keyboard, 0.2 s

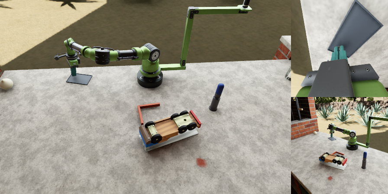R -475 896 1093, -12 99 -7, 49 0 -87, 6. Camera 1685, 0 71 70, 100 -1 0

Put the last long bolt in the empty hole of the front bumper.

> d2 f4 w1 e6 x6
